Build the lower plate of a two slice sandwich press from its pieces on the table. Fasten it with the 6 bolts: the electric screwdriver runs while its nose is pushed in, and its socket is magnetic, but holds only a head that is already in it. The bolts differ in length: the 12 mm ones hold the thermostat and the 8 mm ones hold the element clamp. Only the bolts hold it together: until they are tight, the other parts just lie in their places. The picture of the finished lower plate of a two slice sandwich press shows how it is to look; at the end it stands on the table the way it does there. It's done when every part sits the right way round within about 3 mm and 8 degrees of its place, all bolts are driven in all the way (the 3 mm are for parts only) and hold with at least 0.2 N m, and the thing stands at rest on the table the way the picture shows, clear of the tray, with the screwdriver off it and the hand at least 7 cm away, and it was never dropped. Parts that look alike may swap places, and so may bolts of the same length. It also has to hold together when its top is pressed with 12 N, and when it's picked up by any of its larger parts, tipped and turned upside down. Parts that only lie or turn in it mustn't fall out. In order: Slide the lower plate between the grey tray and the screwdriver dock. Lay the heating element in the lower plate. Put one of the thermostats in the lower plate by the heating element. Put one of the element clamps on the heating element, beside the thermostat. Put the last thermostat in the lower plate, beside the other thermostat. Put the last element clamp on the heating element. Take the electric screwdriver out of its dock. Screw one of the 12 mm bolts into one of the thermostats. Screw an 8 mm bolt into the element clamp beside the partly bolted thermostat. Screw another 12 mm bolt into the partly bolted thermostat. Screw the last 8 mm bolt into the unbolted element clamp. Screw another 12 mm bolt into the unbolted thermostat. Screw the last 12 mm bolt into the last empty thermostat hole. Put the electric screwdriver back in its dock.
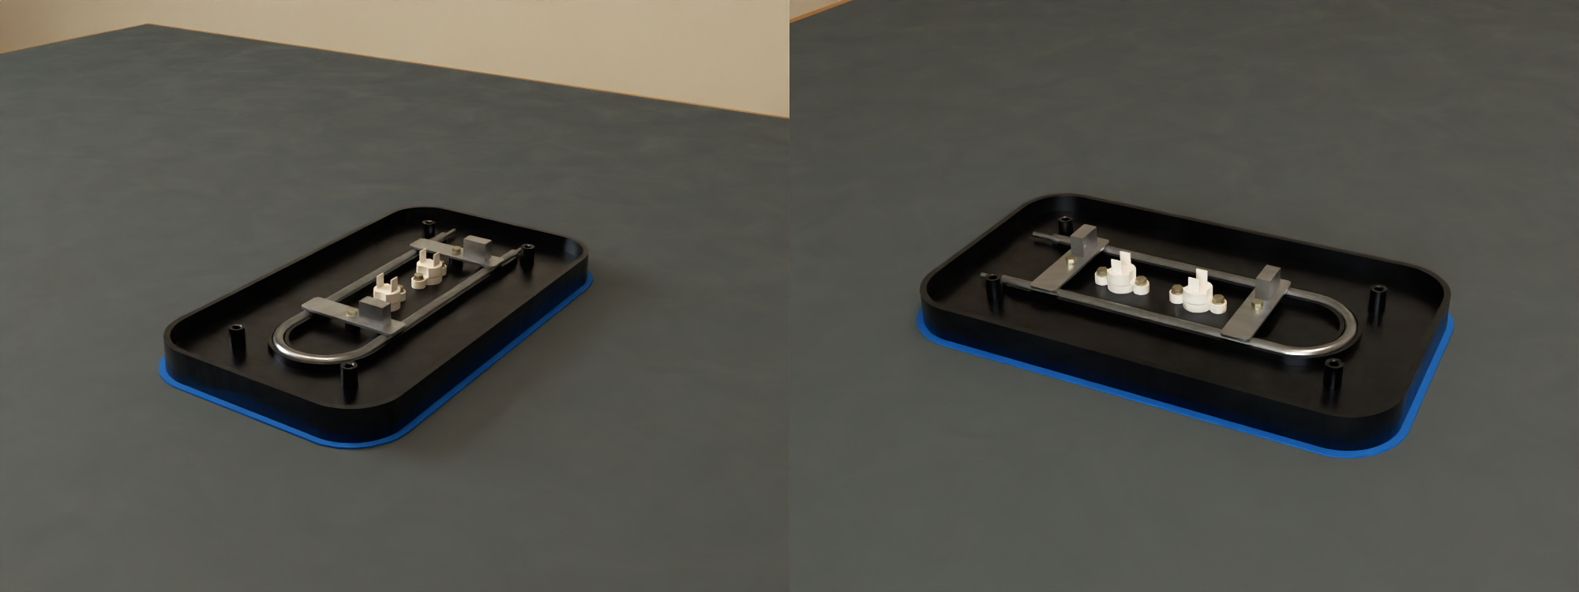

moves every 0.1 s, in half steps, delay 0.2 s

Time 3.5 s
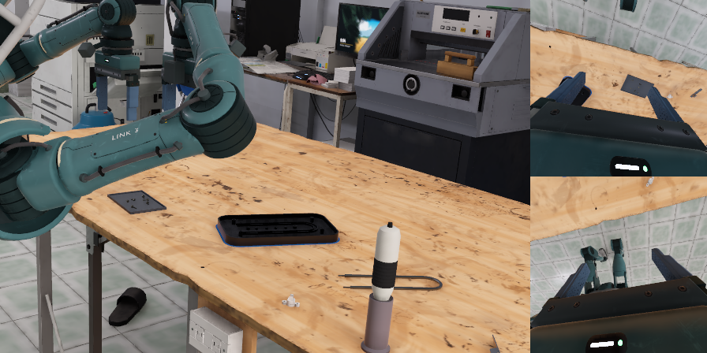C516 R471570553500600500566500425110e487550488 L425582631500600500434500575110e363560657

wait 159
B503499500
B513494500
B527487500
B540480500
B547476500
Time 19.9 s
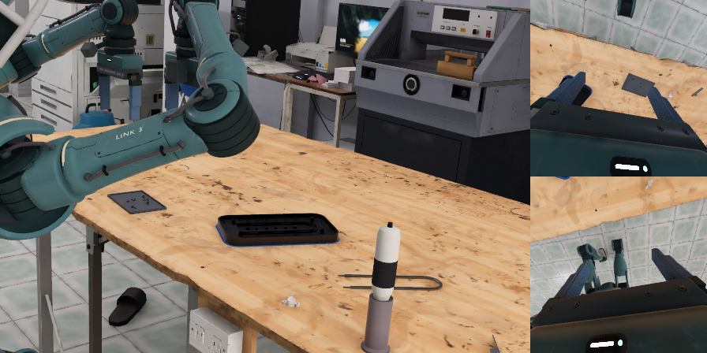C516 R474570554500600500566500425110e488550488 L427582631501600500434501575110e364560657

B549475500
B545477500
B536482500
B522489500
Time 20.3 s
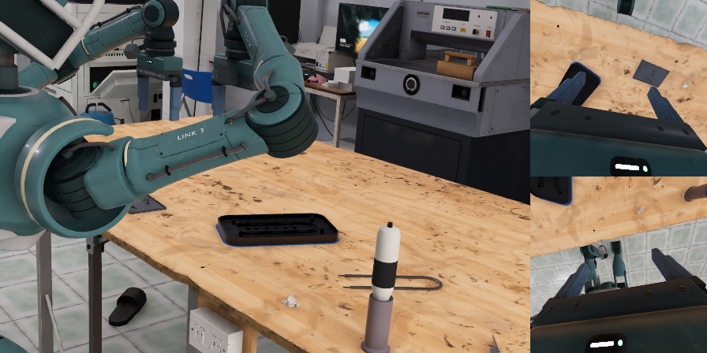C516 R495570560500600500566500425110e508550493 L449582637500600500434500575110e384560662

hold
hold
hold
hold
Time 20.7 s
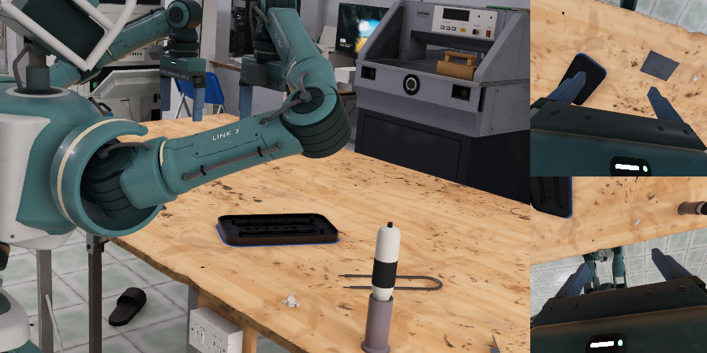C516 R504570562500600500566500425110e520550496 L458582639500600500434500575110e396560665

hold
hold
hold
hold
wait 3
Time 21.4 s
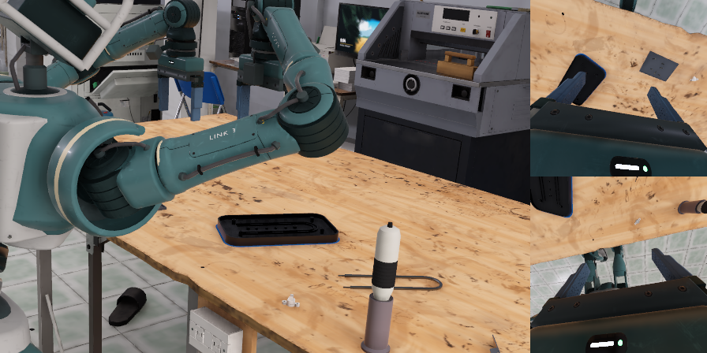C516 R504570562500600500566500425110e519550496 L457582639500600500434500575110e395560665

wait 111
R504504501500502500464 L504506498500502500460
R520518506500506500500e498500492 L515520491500506500460e507496497
R539536509500510500500e495498485 L531540482500510500460e512490493
R561552514500514500500e496496481 L546558473500516500460e520482487
R571564516500518500500e497500483 L554570469500518500460e532484485
R578572516500520500500 L558576466500520500460
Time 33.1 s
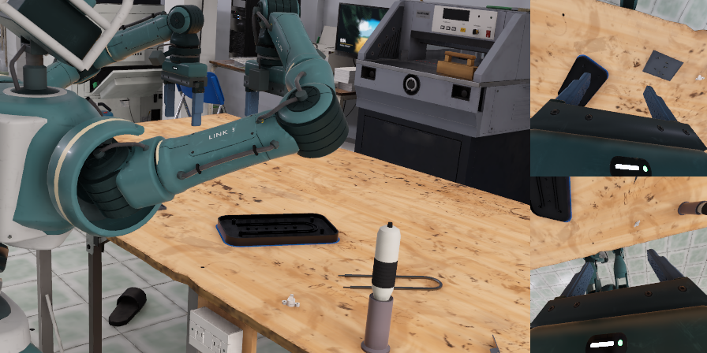C516 R508574563500600500563500422092e519550495 L461586637500600500437500578090e397560665

R578574516501522498500 L559580465500520500500
R579574518501522498500 L560582463500522500500e557532483
R576574519501520498500 L560582463500522500500
R576572519500520500500 L560582463498520499500
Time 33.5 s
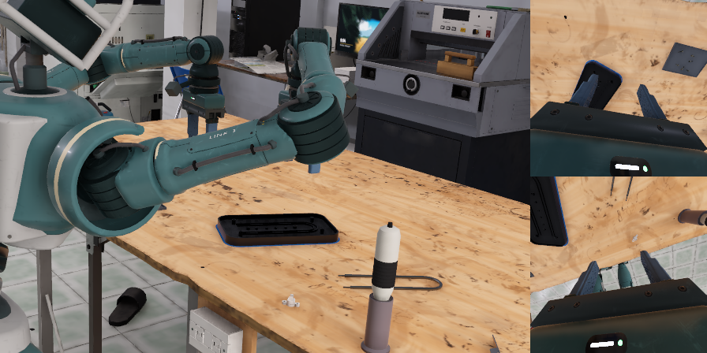C516 R523588566499600500552500414074e520553493 L472602630500600500449500586067e406561661

R576570519500520500500 L562582464498520499500
R576570519501522498500 L562580464501522498500
R576572519501522498500 L556574465501520498500
R576576516501520498500 L546562470500516500500
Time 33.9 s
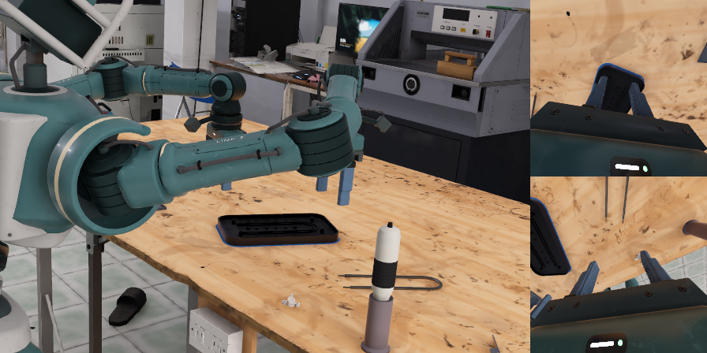C516 R540603570499600499538500408074e523559497 L485619623499600499462500593041e418568656

R576576516501520498500 L536548478500512500500
R576572516501520498500 L524534485501508498500
R571566516500520500500 L514524493
R559556515500516500500 L507518497498502499500
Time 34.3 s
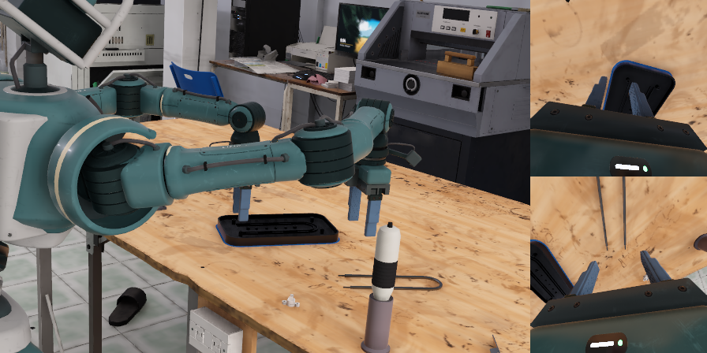C516 R556619573499600500524500403074e525565504 L495633617499600500474500597041e428576648

R546544511501512498500 L503512499
R532530509501510498500
R522518507 L500500500
R513510506501504498500
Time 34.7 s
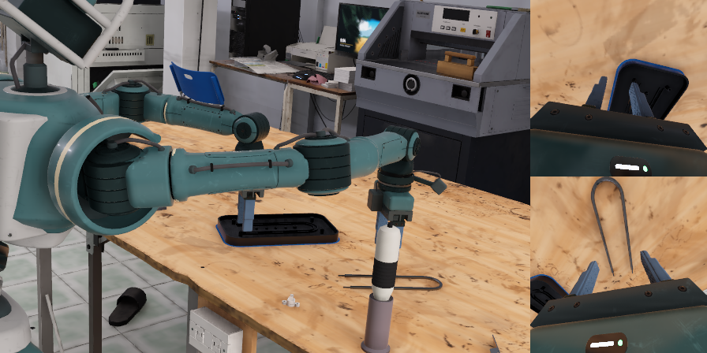C516 R568631576499600500512500401074e525572514 L497637615499600499476501597041e429578647

R509508504
hold
hold
hold
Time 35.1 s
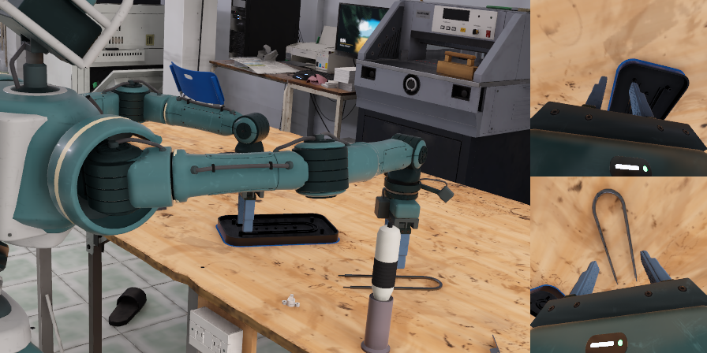C516 R572634577500600500508500400074e525574517 L497637615500600499476501597041e429578647

hold
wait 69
L500502500500500500477
L502506501
L504510501
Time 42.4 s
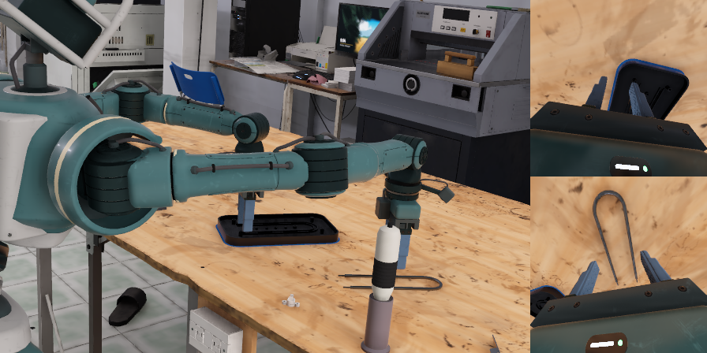C516 R572634577500600500508500400074e525574518 L497637615499600499476501597041e429578647

L504510501
L504510501501500498500
L504510501
L506510499
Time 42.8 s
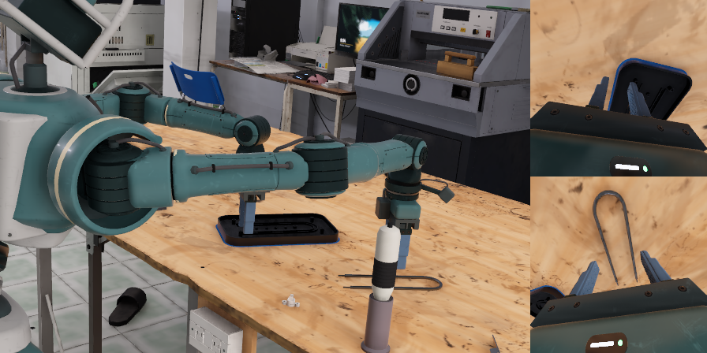C516 R572634577500600500508500400074e525574518 L498639616500600499476501597030e430579646

L506508502
L506508502
L503508502
L502510501
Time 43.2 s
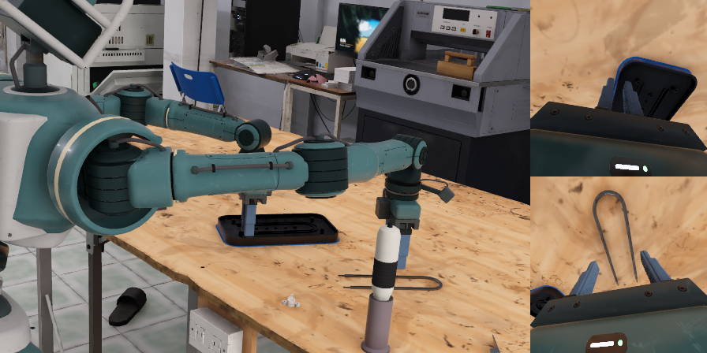C516 R572634577500600500508500400074e525574518 L499641616500600500476500597018e430580646

L500510500
L500510500
L500510500
L500510500
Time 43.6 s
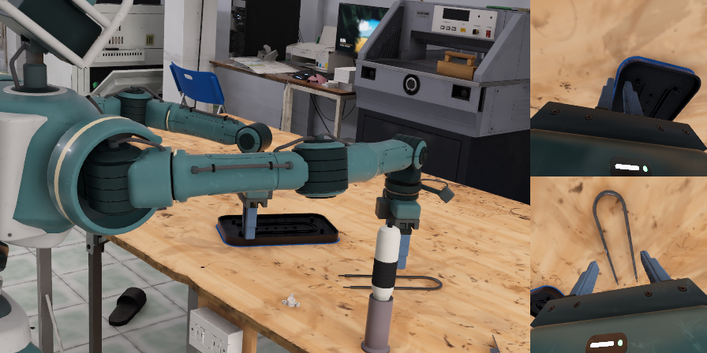C516 R572634577500600500508500400074e525574518 L499643616500600500476500597018e431581645

L501508498
L500508500
L500508500
L500508500
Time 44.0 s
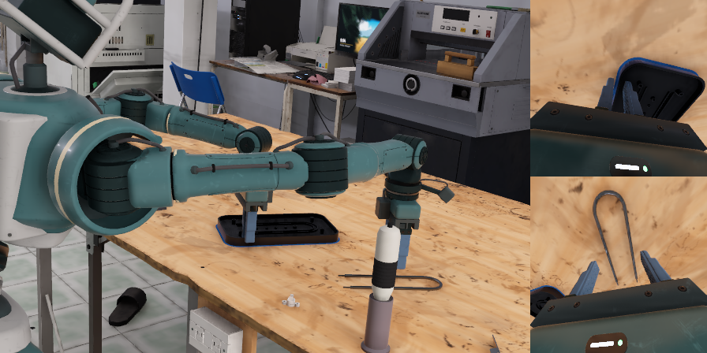C516 R572634577500600500508500400074e525574518 L499645616500600500476500597018e431583645

L500508500
L500508500
L500500500
hold
hold
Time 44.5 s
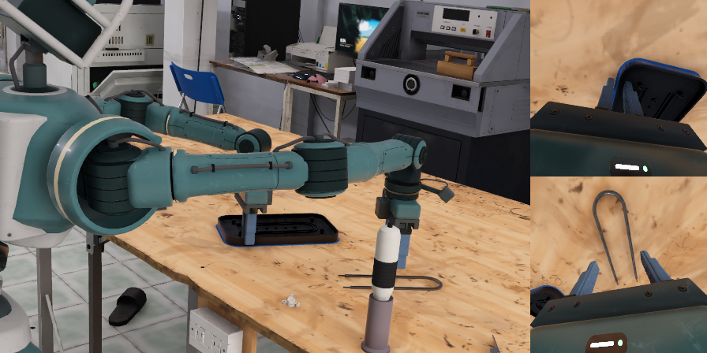C516 R572634577500600500508500400074e525574518 L499646616500600500476500597018e431583645

hold
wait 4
L500498500500500500482
hold
hold
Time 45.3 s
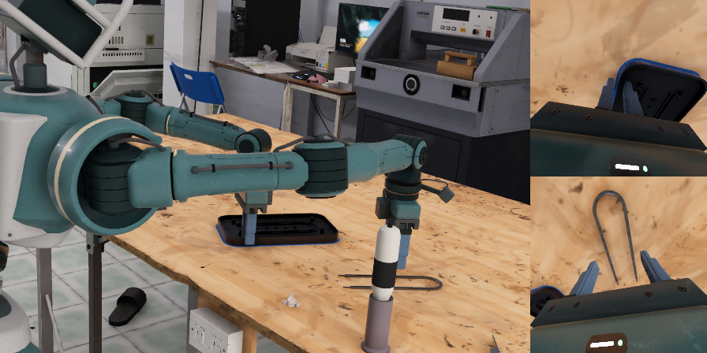C516 R572634577500600500508500400074e525574518 L499646616500600500476500597018e431583645

hold
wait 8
L498500496
L492500487
L484500477
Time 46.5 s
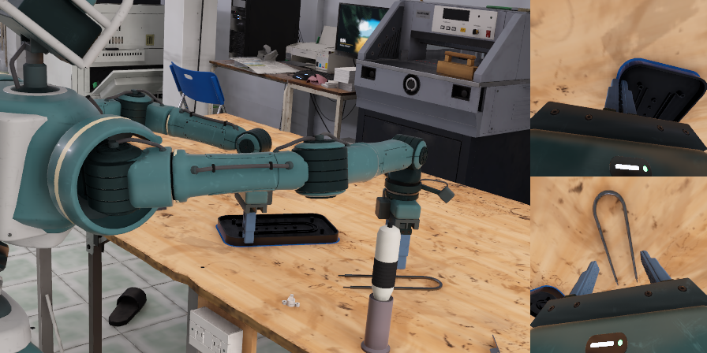C516 R572634577500600500508500400074e525574518 L499645616500600500476500597003e431583645

L478500468
L471500457
L470502454
L472502452
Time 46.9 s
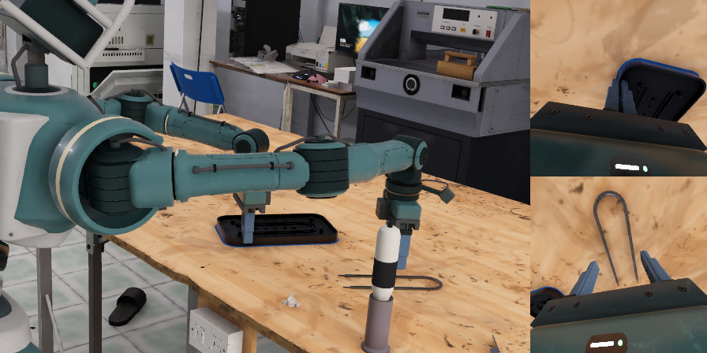C516 R572634577500600500508500400074e525574518 L498645615502600502476499597003e430583646

L472502448
L471502445
L472502441
L473502439
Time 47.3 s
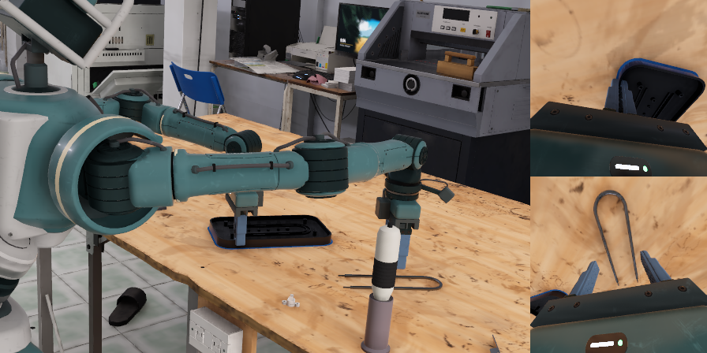C516 R572634577500600500508500400074e525574518 L494645611502600503475497597003e429583647

L474502437
L475502436
L475502436e508502491
L475502436
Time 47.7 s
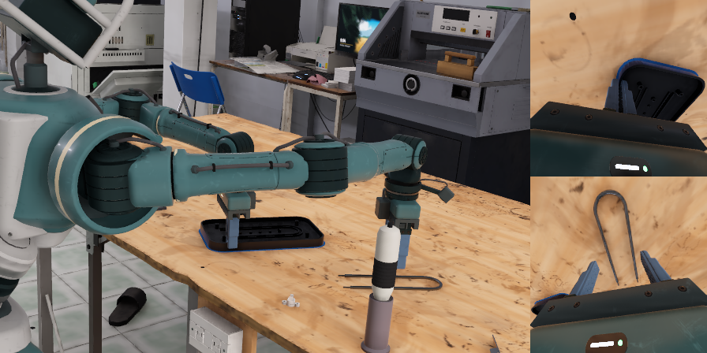C516 R572634577500600500508500400074e525574518 L490645607502600504474497596003e429583647

L473502436
L473502436
L473502436
L474500437
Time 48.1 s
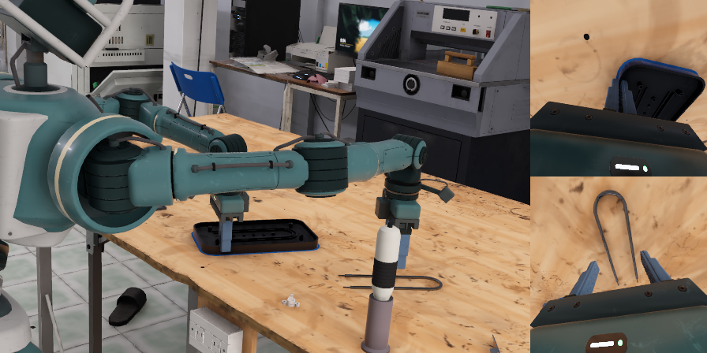C516 R572634577500600500508500400074e525573518 L487645601502600504473497596003e429582647

L475500440
L477500444
L483500450
L486500455
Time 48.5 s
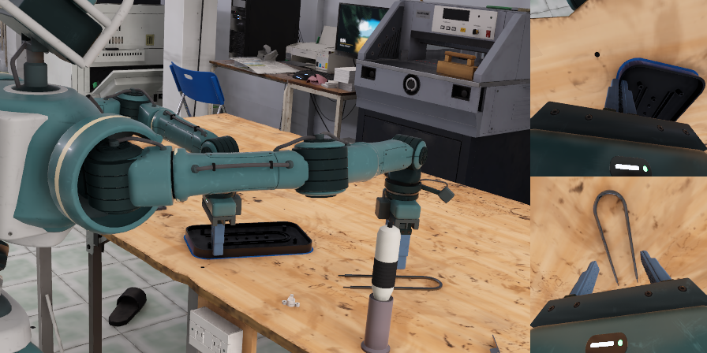C516 R572634577500600500508500400074e525573518 L483645596502600504473497596003e430583646

L489500459
hold
hold
hold
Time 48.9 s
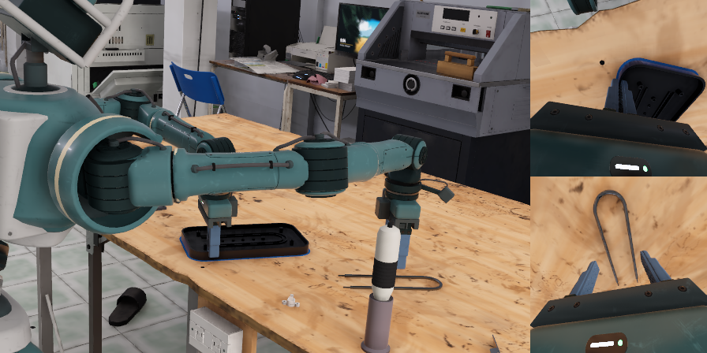C516 R572634577500600500508500400074e525573518 L482645594502600504473497596003e430583646

L494500470492506502514
L494500470492506502513
hold
hold
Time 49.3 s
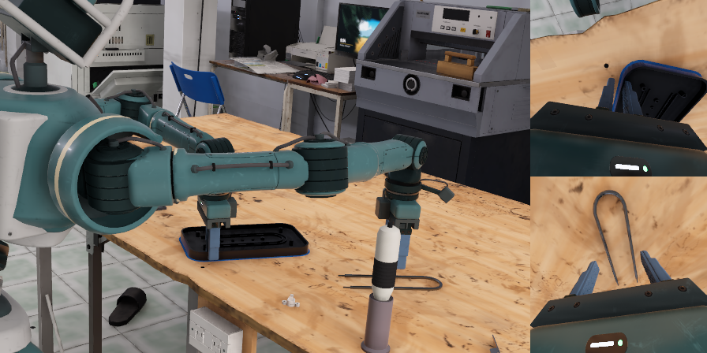C516 R572634577500600500508500400074e525573517 L481645591502600503475498597019e431583646

L497498483
L497488483
L497474483494502501522
L499464483
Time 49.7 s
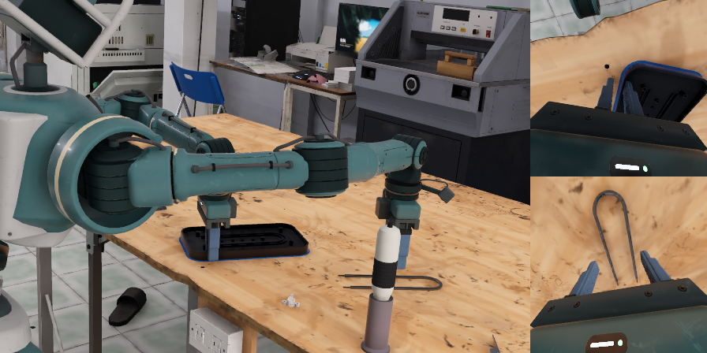C516 R572634577500600500508500400074e525573517 L481645591501600502475498597018e431583645

L501462488
L500470500
L499476502e499482502
L500482500
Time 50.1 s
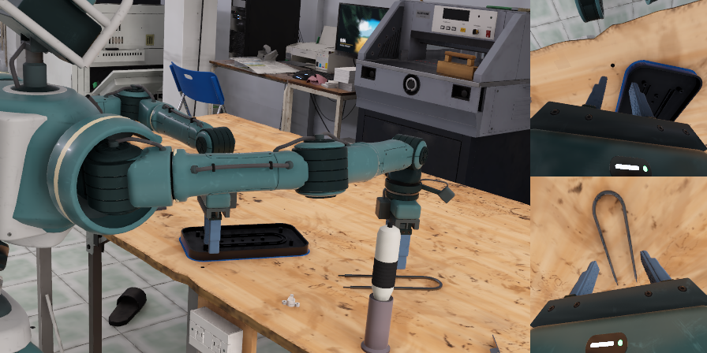C516 R572634577500600500508500400074e525573517 L481639589501600500476500597040e431581645

L501488498
L500494500
hold
hold
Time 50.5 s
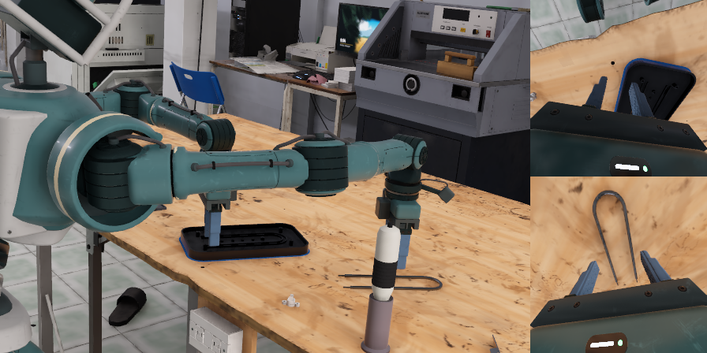C516 R572634577500600500508500400074e525573518 L481635589501600500476501597040e431578645

hold
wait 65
R502504501
R507518500
R514534500
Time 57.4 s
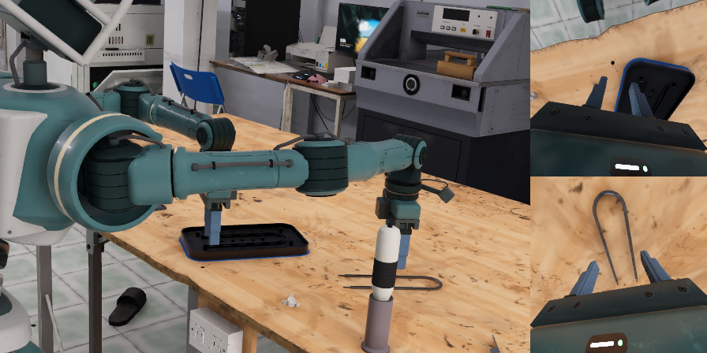C516 R572634577500600500508500400074e525573518 L481635589501600500476501597040e431578645

R517542499
R516540501
R509534501
R504528501
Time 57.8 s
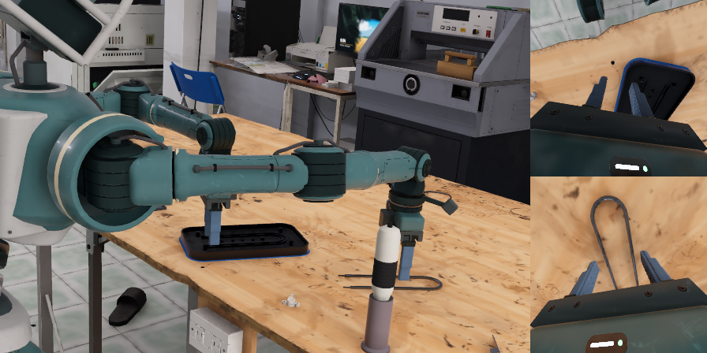C516 R575641577500600500508500400074e525576520 L481635589501600500476501597040e431578645

R502520501
R502514501
R500508500
hold
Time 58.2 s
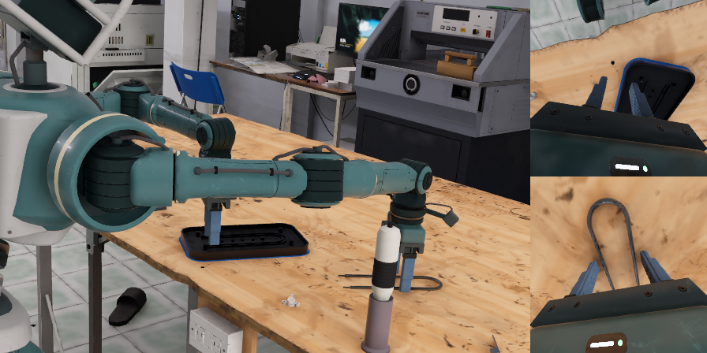C516 R576646577500600500508500400074e525580522 L481635589501600500476501597040e431578645

hold
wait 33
R500500500500500500474
hold
hold
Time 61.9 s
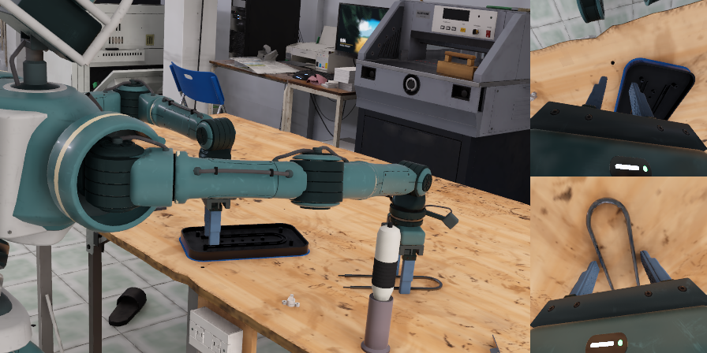C516 R576647577500600500508500400074e525580522 L481635589501600500476501597040e431578645

hold
hold
hold
hold
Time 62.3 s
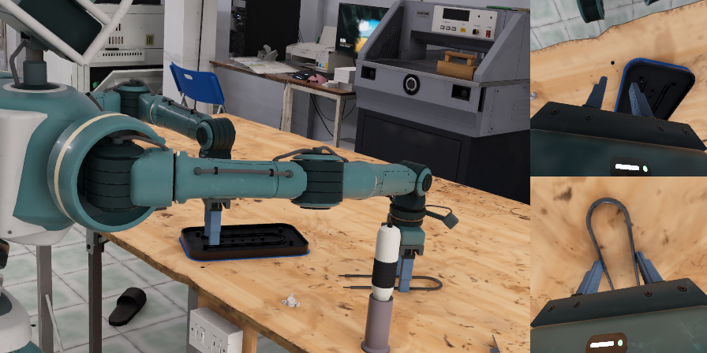C516 R576647577500600500508500400060e525580522 L481635589501600500476501597040e431578645

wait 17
R500490500 L496496507500500500504
R500470500 L487488520500496500500
R496448502 L471486541500490500500
R486436507500498500500 L453492567500484500500
R468440520 L441498586500480500500
R442456534499496502500 L438498591499478502500
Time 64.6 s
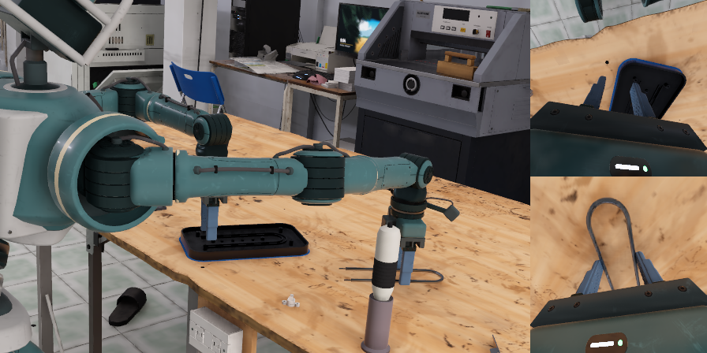C516 R576642577500600500508500400060e525577521 L478633593501600500473501596044e427577649

R421476544499494502500 L438498591499478502500e409496555
R409488548500492500500 L439500592502478501500
R405496550500492500500 L441502593502478501500
R405500550500494500500 L442502591500480500500
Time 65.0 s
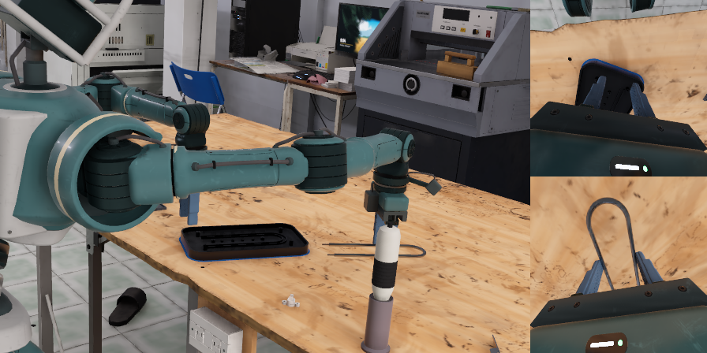C516 R565632583500600500511500401060e525572519 L465633612501600499458501591044e409577662

R406502548499494502500e496488521 L441500590499480502500
R406500548499492502500 L441500590501478503500
R405502550502492501500 L441500590502478501500
R405504550502492501500 L439502592500478500500
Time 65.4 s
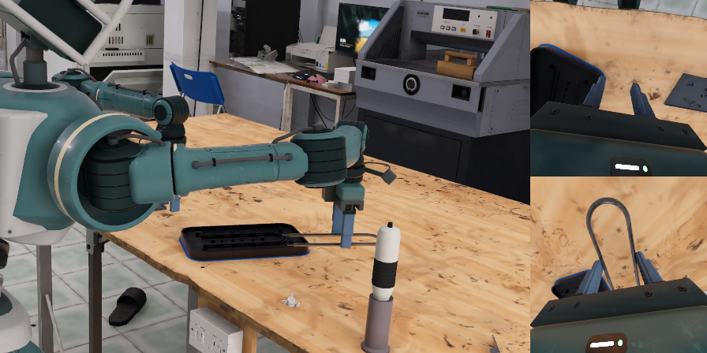C516 R545632594500600500516499401060e525570521 L453633631501600499445501584044e388577670

R405500550500492500500 L441498593500478500500
R406500548500494500500 L439498592502478501500
R408500549500494500500e479492553 L438498591502478501500
R406500551500492500500 L439498592500478500500e428496486
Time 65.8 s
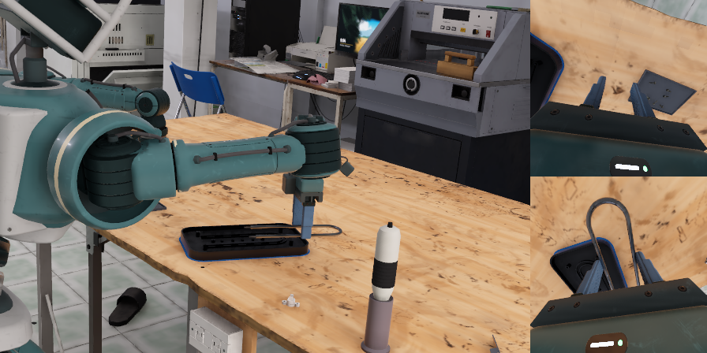C516 R525632604500600500522500402060e523569529 L440633650501600499432501573044e368578671

R413502548500492500500 L441498593500478500500
R429512539 L444498592502478501500
R454524527499498502500 L442504591502480501500
R477524513 L441502590500480500500
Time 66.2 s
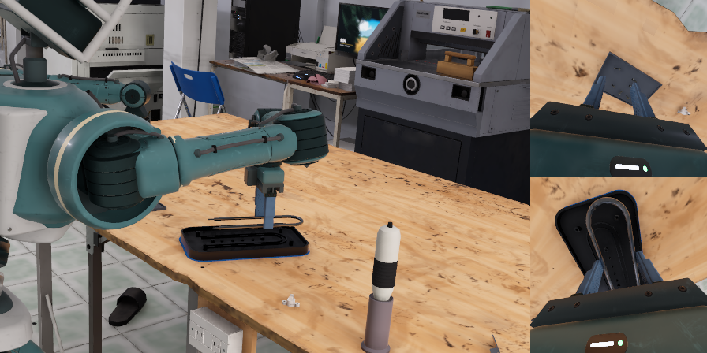C516 R506632615501600500527499404060e518566541 L428632669501600499421501562044e352577668

R492520504500498500500 L438502591500478500500
R500516500 L435502591500478500500
R503510499 L436500594502478501500
L436500594502478501500
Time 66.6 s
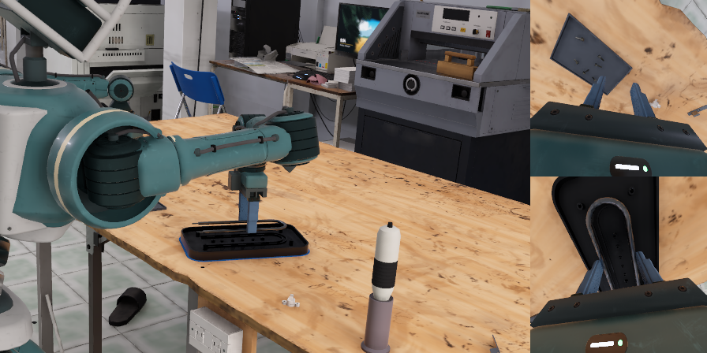C516 R499637618500600499528499404060e515569546 L415633688501600499413501549044e344578665

L444504585502480501500
L457516570500484500500
L471524548502490501500
L486528524502494501500
